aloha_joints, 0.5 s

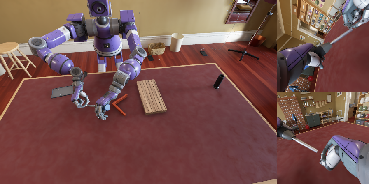R joints 124 46 -114 107 21 -53 149, 643 -134 80, 44 51 -74, 78 -62 3, 0, tips 18 42 106, 19 54 107, 6 45 63, -10 43 56. L joints 106 11 -58 50 71 -42 -46, 770 -10 141, 51 -4 -86, -38 89 -27, 0, tips 19 -67 115, 22 -75 125, 5 -43 121, -13 -61 121. Torso joints 328. Base. Camera 1219 94 789, -67 11 -73, 15 99 2
[1.848, 0.186, -1.010, 0.868, 1.243, -0.738, -0.804, 0.00, 0.019, -0.067, 0.115, 0.022, -0.075, 0.125, 0.005, -0.043, 0.121, -0.013, -0.061, 0.121, 2.163, 0.801, -1.987, 1.868, 0.363, -0.932, 2.598, 0.00, 0.018, 0.042, 0.106, 0.019, 0.054, 0.107, 0.006, 0.045, 0.063, -0.010, 0.043, 0.056, 0.328, 0.000, 0.000, 0.000]

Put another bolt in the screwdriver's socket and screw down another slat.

[1.839, 0.257, -0.965, 0.879, 1.312, -0.775, -0.899, 0.00, 0.022, -0.094, 0.093, 0.022, -0.065, 0.124, 0.005, -0.037, 0.118, -0.013, -0.061, 0.121, 2.189, 0.738, -2.038, 1.950, 0.353, -1.028, 2.504, 0.00, 0.018, 0.046, 0.103, 0.020, 0.049, 0.105, 0.006, 0.045, 0.062, -0.010, 0.043, 0.056, 0.329, 0.000, 0.000, 0.000]
